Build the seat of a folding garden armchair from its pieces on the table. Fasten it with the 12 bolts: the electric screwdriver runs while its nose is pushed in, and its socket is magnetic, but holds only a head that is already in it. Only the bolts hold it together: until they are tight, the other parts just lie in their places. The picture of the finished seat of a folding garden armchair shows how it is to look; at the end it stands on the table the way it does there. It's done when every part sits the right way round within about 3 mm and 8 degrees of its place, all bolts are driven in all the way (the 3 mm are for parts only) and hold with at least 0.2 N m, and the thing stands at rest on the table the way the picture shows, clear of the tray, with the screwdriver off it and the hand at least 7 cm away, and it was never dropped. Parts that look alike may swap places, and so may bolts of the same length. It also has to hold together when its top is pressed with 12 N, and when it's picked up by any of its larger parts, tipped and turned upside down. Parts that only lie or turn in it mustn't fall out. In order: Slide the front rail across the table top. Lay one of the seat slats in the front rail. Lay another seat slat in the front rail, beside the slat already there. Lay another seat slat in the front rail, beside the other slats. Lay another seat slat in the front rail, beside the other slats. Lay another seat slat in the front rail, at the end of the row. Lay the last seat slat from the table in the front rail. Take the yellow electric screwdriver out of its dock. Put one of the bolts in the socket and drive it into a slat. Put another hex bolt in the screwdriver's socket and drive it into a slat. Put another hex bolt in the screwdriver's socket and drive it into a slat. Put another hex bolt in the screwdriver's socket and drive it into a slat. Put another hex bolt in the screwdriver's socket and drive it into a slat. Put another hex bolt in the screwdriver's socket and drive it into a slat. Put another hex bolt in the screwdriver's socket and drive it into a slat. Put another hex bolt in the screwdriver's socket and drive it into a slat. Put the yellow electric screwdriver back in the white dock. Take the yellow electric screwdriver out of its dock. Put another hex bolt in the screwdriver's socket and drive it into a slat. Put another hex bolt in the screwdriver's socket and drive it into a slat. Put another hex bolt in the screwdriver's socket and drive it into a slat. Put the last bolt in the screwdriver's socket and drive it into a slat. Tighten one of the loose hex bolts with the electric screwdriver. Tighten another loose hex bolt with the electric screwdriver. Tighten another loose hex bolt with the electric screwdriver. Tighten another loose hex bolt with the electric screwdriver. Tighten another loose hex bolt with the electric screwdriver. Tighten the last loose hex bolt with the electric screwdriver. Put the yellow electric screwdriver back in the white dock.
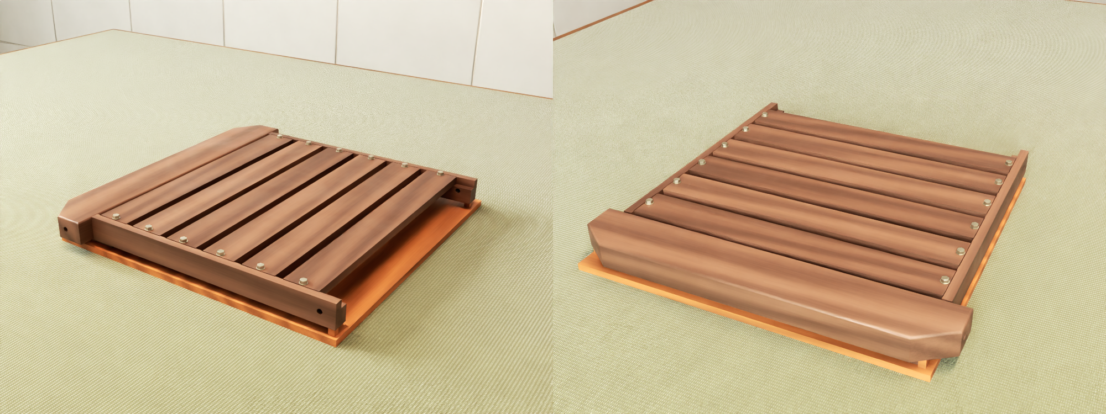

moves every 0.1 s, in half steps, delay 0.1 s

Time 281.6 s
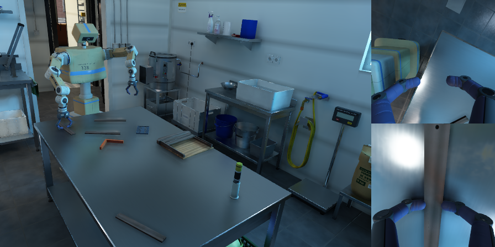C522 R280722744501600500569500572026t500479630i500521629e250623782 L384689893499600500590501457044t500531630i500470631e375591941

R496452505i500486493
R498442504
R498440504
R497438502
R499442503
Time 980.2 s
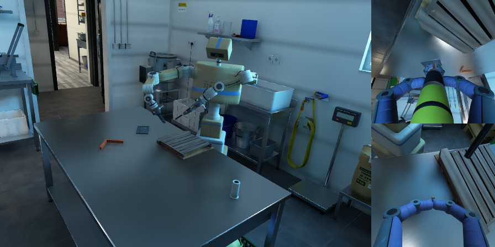C522 R475699749558581493521477405000t500493630i500506630e444623806 L516669742431571512482499402024t500522630i500481630e617596742

R530494491531544485500 L487504506476520503500t500481489
R526494493526536488500 L487506506473520503500
R522496498521528492500 L484508508475520502500
R514496500511516495500 L483510506482516502500
R508496502 L483512506488510500500e478524507
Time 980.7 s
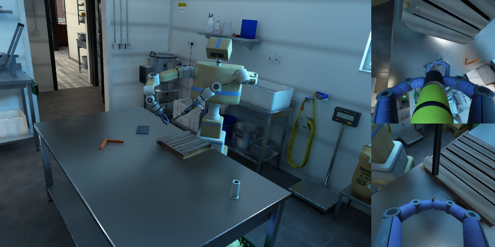C522 R481699747564577491487500401000t500493630i500506630e445625804 L511672743431572510465479409024t500522630i500481630e612595745

L492508505
R503496501500500500500 L499500503498500501500
hold
hold
hold
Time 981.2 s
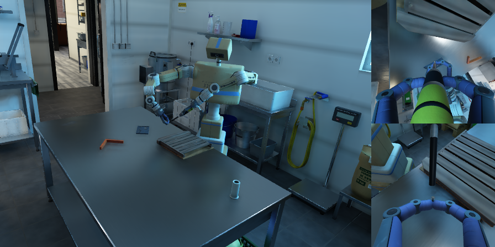C522 R482699747564576491486500401000t500493630i500506630e446626804 L509674744431572509463476410024t500522630i500481630e609598746

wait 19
L499498503
L495504503
L492508503
L492508503
L492506503
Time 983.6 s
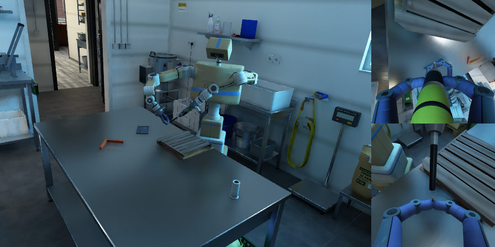C522 R482699747564576491486500401000t500493630i500506630e446626804 L507676744431572509463476410024t500522630i500481630e608600746

L494506502
R502494503 L497502502
hold
hold
hold
hold
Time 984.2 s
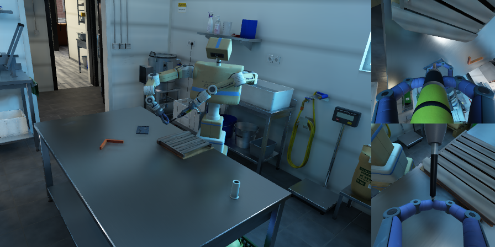C522 R481698747564576491486500401000t500493630i500506630e446626804 L506677744431572509463476410024t500522630i500481630e606602747

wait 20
L501496502
L501498502
L501498502
L501498502
hold
L502496503
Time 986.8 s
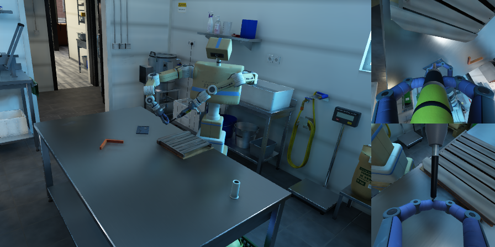C522 R481698747564576491486500401000t500493630i500506630e446626804 L505678743431572509463476410024t500522630i500481630e605603747

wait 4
L504496502
hold
hold
L502496503
hold
L503496501
hold
L506496501
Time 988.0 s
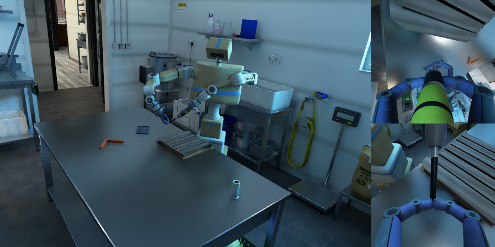C522 R481698747564576491486500401000t500493630i500506630e446626804 L505678744431572509463476410024t500522630i500481630e605603748

L504496502
hold
L502496503
L502494503502498499500
L504494502507494500500
L504496502509492499500
L504498502494506502500e499512498
L503496501481516503500
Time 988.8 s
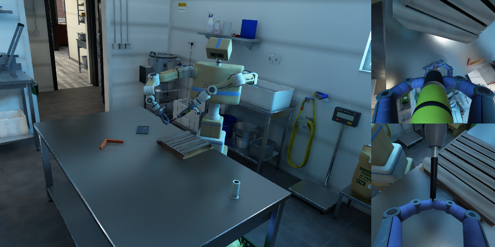C522 R481698747564576491486500401000t500493630i500506630e446626804 L505678744431572510466480408024t500522630i500481630e605603747

L503494501491506501500e500512500
L502498503509492499500
L502496503509492499500
L503492501500500500500
hold
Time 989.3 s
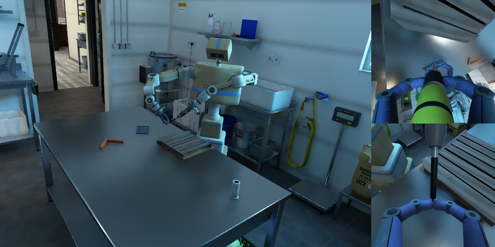C522 R481698747564577491486500401000t500493630i500506630e445626804 L505678744431571509464477410024t500522630i500481630e606606746

hold
hold
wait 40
R505498504t500501500
Ri500498499
Rt500499500i500501500
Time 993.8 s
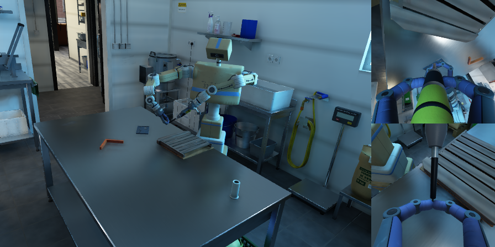C522 R482699747564576491486500401000t500493630i500506630e445626804 L505678744431572509463476410024t500522630i500481630e606605747

Rt500497500i500503500
Rt500495500i500505500
Rt500494500i500508500
Ri500506500
hold
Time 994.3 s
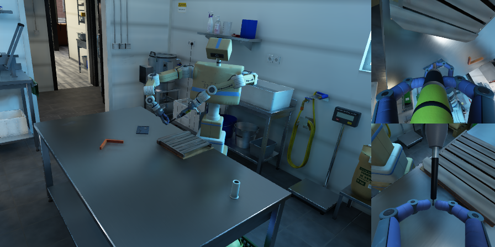C522 R482699747564576491486500401008t500487630i500512630e445626804 L505678744431572509463476410024t500522630i500481630e606606747

Rt500498500i500502500
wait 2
R492486505497496502500 L516486499
R477472508492488505500e498470497 L534474497497502499500
R463472509480472513500 L553468490491508494500
R457484511467452519500t500501500i500499500 L565472483485516488500
